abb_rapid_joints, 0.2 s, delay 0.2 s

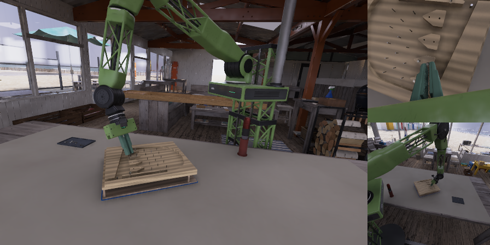R joints -15 62 107 49 31 -147, 737 275 53, -26 33 -91, 89 44 -10, 6. Torso joints 816. Base. Camera 802 958 379, -37 -89 -26, -93 37 5
MoveAbsJ [-14.7,62.3,106.8,48.8,31.0,-146.6], vmax, fine, tool0;
g_MoveTo 5.7;
Set_torso [815.6];
Set_base [0.0,0.0,0.0];

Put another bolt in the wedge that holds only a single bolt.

MoveAbsJ [-14.7,62.3,106.8,48.9,31.0,-146.7], vmax, fine, tool0;
g_MoveTo 20.7;
